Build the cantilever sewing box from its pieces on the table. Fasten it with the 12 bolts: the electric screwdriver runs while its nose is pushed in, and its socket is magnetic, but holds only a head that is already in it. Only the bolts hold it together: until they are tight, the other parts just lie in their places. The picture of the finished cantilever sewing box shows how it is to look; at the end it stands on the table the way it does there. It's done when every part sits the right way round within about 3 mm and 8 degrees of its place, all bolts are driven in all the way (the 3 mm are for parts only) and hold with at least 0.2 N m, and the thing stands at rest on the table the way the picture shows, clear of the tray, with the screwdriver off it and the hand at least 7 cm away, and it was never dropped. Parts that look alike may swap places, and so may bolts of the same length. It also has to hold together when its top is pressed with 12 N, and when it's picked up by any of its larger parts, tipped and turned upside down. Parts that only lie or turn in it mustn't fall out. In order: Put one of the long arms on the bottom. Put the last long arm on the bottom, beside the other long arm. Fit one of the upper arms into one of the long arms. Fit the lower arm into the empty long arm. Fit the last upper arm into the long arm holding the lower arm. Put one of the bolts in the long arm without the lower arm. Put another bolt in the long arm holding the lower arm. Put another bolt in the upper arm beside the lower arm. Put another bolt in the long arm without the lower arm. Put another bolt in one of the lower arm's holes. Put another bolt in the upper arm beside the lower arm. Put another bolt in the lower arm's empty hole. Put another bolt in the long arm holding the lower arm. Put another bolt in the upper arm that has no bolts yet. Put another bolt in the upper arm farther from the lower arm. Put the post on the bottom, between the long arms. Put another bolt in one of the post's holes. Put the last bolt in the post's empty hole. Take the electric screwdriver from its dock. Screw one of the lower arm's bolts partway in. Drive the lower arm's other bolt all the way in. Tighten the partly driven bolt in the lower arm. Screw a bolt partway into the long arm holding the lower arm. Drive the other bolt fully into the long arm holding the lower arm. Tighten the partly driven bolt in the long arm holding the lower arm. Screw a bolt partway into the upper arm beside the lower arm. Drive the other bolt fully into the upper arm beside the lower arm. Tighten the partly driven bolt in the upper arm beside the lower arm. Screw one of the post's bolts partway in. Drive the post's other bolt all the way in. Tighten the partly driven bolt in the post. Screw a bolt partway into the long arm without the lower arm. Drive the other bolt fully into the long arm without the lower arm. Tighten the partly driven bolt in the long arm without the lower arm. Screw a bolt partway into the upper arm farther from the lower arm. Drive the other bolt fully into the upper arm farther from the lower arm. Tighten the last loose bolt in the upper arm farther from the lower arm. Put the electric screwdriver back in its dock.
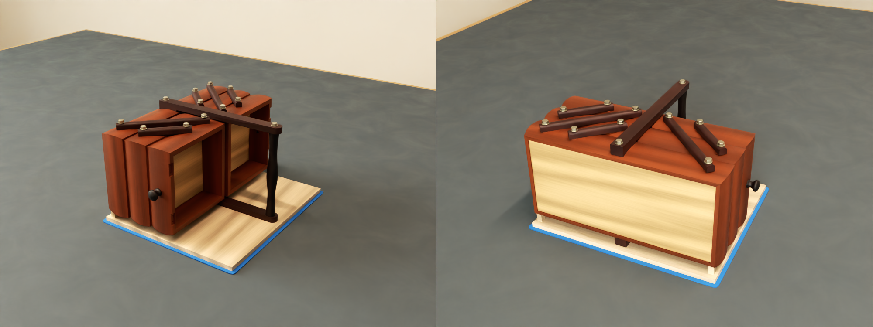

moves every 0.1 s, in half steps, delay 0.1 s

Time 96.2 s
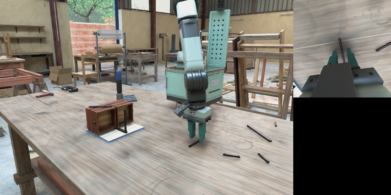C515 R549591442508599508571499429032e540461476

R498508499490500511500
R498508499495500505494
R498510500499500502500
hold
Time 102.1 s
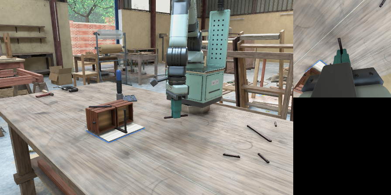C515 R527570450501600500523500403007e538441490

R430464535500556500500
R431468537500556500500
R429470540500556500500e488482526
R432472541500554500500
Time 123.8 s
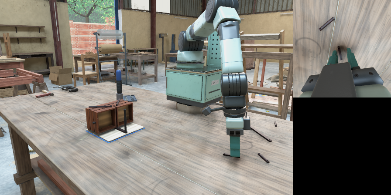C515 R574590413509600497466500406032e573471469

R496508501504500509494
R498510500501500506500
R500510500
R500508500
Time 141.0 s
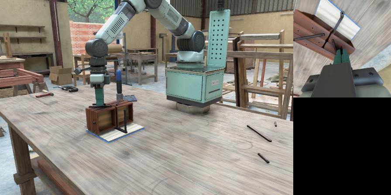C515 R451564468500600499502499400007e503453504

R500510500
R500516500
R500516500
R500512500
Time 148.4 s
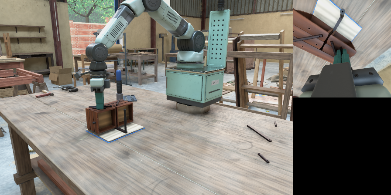C515 R451568469500600499502499400007e501455504

hold
hold
R500496500
R500484500
R503470497
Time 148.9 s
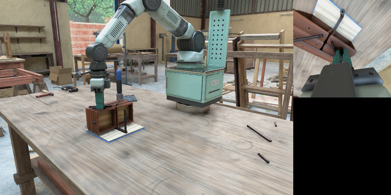C515 R451568469500600499502499400012e501455504

R512454489502506501505
R529450476505514505508
R551462457509524510500e571474454
R572476441512530514505
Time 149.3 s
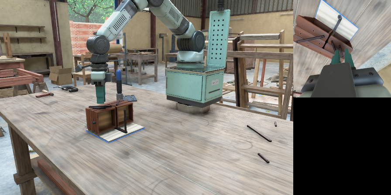C515 R454559466499600501497501400020e506450503

R581486435511534518500
R580492440507534519506
R586496438503532520500
R585498443499532521505
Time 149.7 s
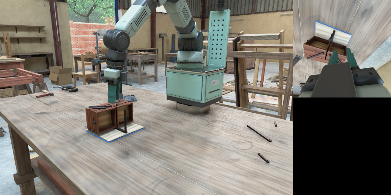C515 R470556454488599509474506404031e525447490

R589500442494530520500e603504459
R585500444490528519506
R591504443486528520500
R592506445482528519505
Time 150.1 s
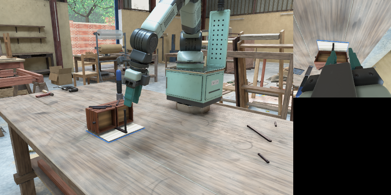C515 R488555442476597509453497412042e546448482

R590508447479526515500
R592510447474524512506
R595514450472524511500
R600516453471524507505e595516502
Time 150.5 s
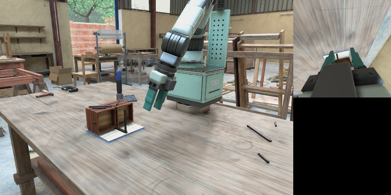C515 R507557430466594501439478424053e565450479

R598514456470522503500
R600516455467520500500
R597518460466520494500
R604522461465518490503
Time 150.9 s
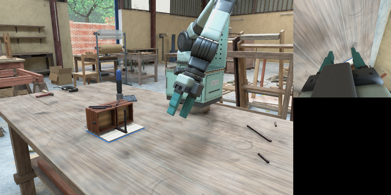C515 R528560421462591486428461442058e583453480

R601522465466518486500
R606526468467518481500
R606526470468516477500
R605528473471514474500
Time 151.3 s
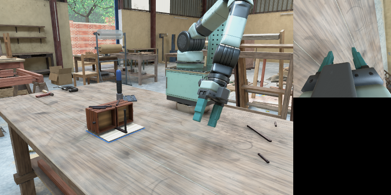C515 R550565413468589468417457464061e594455483

R607530476473514472500
R606532481476516467500
R599532484479514466500
R589528485484510467500
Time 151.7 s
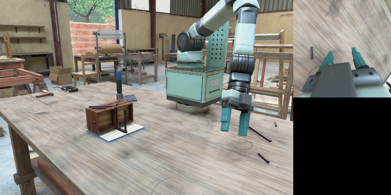C515 R572572408481586453407470481061e596456483

R585530488486508468500
R574530490489508470500
R566532492491506473500e445524470
R550532494493504479500
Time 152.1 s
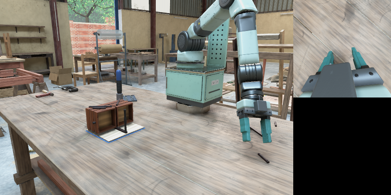C515 R590578406496584445401490491061e587458478

R530534497495502487500
R514538499
R504534499500500498500
R500528500
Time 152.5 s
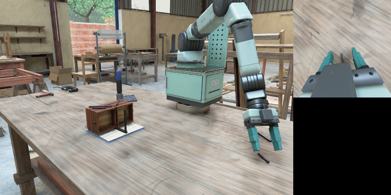C515 R597585405503582443400500494061e581465473

R500520500
R500512500
R500506500
hold
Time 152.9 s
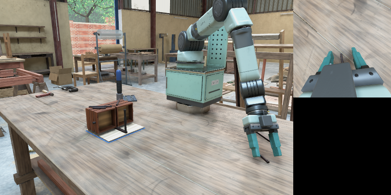C515 R597590405504582443400500494061e580468472

hold
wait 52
R500500500500500500495
R500502502506500501500
R501502504515500501494
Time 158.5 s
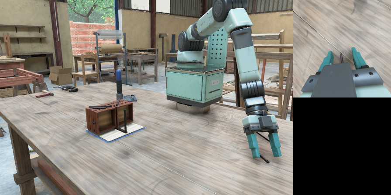C515 R597590405504582443400500494056e580469472

R502504508525500502500
R501504512533500502494
R505502513540500503500
R505502513540500503494
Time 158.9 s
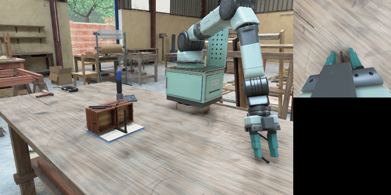C515 R597591407503590457400500493044e590468474

R507500513538500503500
R501500514534500504494
R501500512530500503500
R500502510525500502494
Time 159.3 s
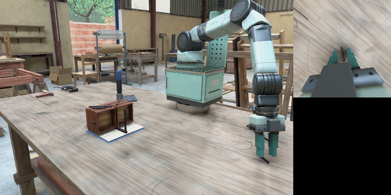C515 R598591409501598482400500493032e601475477

R500506508521500501500
R501508504516500500494
R500510502
R500510502
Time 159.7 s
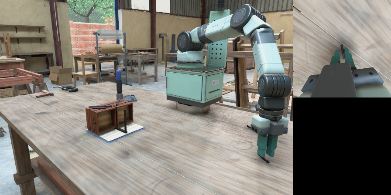C515 R599592411501600498400500493020e601481475

R500508502502500500500
hold
R500500498500500500500
R500500498498500500503
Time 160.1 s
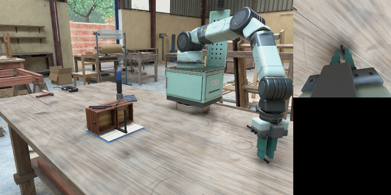C515 R599593411501600500400501493020e600483474

R500500500
hold
R502500500500500500495
hold
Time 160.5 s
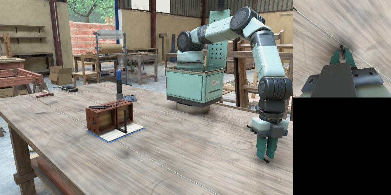C515 R599593411500600499400500493023e600483474

R500500500
hold
hold
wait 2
R500504500
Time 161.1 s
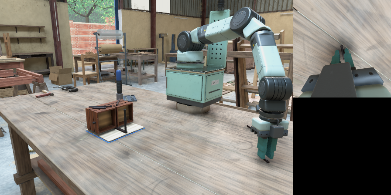C515 R599593411500600499400500493018e600483474

R498510500
R498512499
R500510498
R500506500
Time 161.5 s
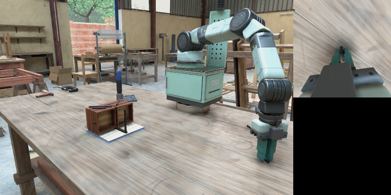C515 R599595411500600499400500493018e600484474

hold
hold
R500502500500500500494
hold
hold
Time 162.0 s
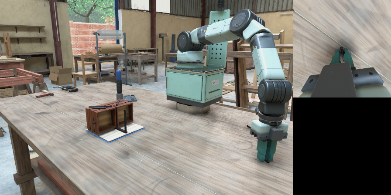C515 R599595411500600499400500493016e600485474

R502502501500500500496
hold
R500502500500500500497
hold
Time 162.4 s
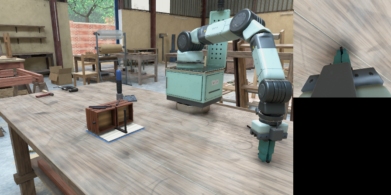C515 R598595411500600499400500493007e600485474

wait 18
R500500500
R500488500
R498474500
R486454503
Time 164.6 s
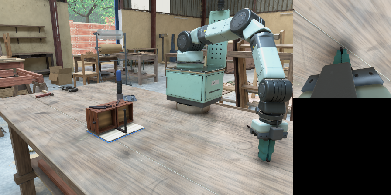C515 R598594411500600499400500493007e600484474

R469446507
R437452513500502500500e476446504
R413466521
R398474529502502500500
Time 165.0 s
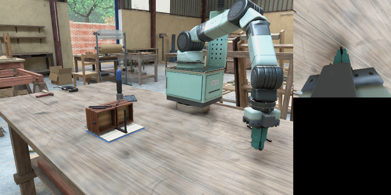C515 R589584413500600499400500494007e598474475

R400478530
R401480532
R399480533500502500500e449464502
R400482537
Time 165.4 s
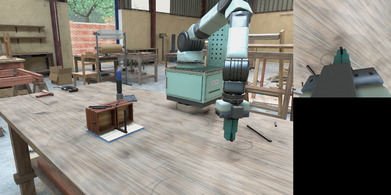C515 R568579419500600499400500494007e586464475

R399480541
R400478545
R406478547
R407478549500502500500
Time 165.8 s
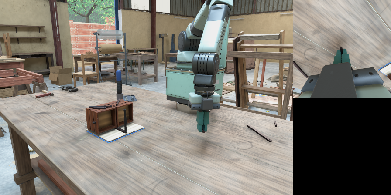C515 R547575428501600499400501495007e574457476

R407478551e448472515
R406478554500502502500
R412482554
R411482558
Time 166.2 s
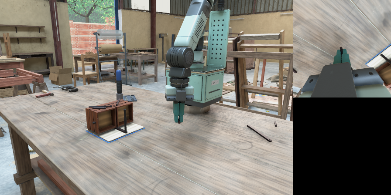C515 R527570439500600499400500496007e562450479

R414480562502502500500
R413478564
R417478565500502500500
R418478569
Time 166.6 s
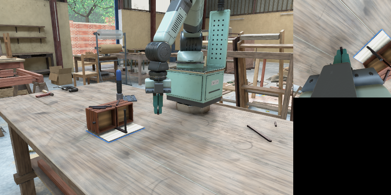C515 R509566452500600499400500497007e549444484

R421478573e452480532
R425478572
R428478575502502500500
R433480572
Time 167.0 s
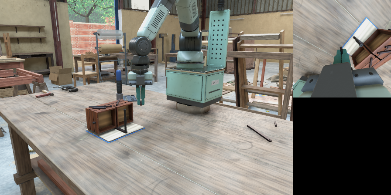C515 R492562467500600499400500498007e538439491

R438482568500502500500
R445484563
R451486559
R459490551
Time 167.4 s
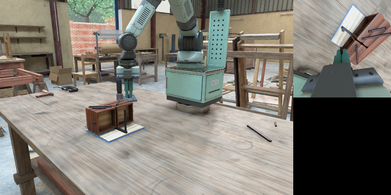C515 R480558481500600499400500499007e528436499

R464496546500502502500e479500515
R473510533
R484524520
R492528508
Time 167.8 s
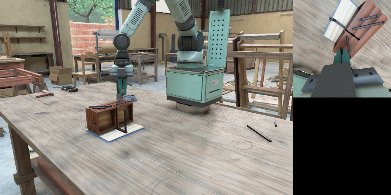C515 R473559490500600499400500500007e523436503

R499526502
R500520500
R500514500
R500508500
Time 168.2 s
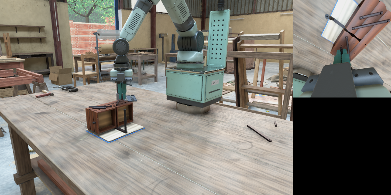C515 R472563490499600499400499500007e520439502

hold
hold
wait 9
R500504500
R500512498
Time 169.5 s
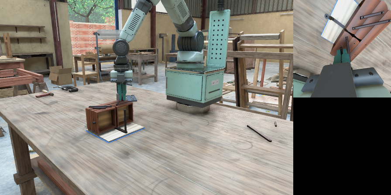C515 R472564490499600499400499500007e519439502

R501518498
R501516498
R500510500
R500506500
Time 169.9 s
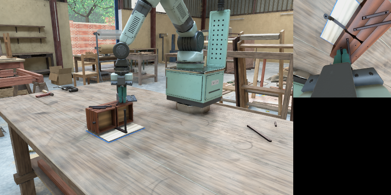C515 R473567490499600499400499500007e518441501

R500504500
R500504500
R500504500
hold
hold
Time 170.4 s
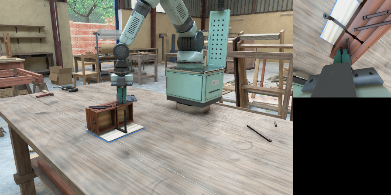C515 R473568490499600499400499500007e517442501

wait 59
R500502500500500500505
hold
hold
hold
hold
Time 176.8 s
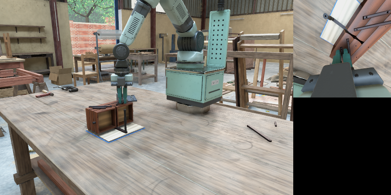C515 R473568490500600499400500500011e517442501

R500494500
R500480500
R506462492
R518450479500502500506
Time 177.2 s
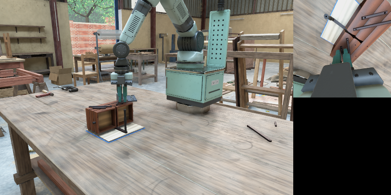C515 R473565490499600499400499500012e518440502

R539454458500506498500
R559470438498510499511e563484479
R571484427498510500500
R576488422496510501504
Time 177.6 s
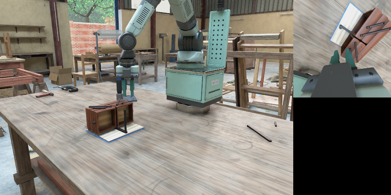C515 R482557480500600498400500505023e528435500

R582490421496512501500
R584494428496512499505
R589498433494510499500
R594500438494510499504e565496486
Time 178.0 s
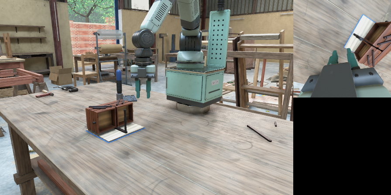C515 R499556464499600495401500513032e541434496

R596502446494510501500
R601502449492510502505
R600500455492510502500
R605500458492510500504
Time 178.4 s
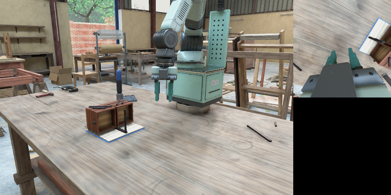C515 R520556453498599490402500520041e555433494

R603504465492508500500
R606508470492508502505
R609510476492508502500e576504506
R610510480490508502504
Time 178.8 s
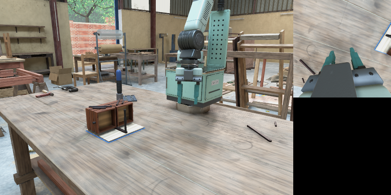C515 R542557446496599485404500527050e569433494

R610510486490508502500
R608512495490508502504
R609514500490508502500
R608514505488506503500
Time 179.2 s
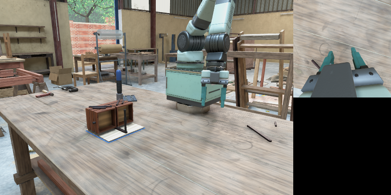C515 R565559444493597479405500533058e585434497

R578510506493504504500
R540504505496502501500e514500509
R508500500e474492496
Re465490492
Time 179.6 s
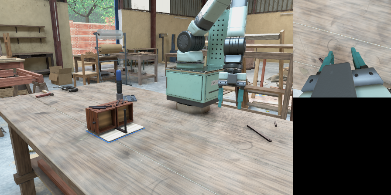C515 R578561444490596474406500535058e596435501

Re471492492
Re474494494
R500500500e476494495
Re478496495
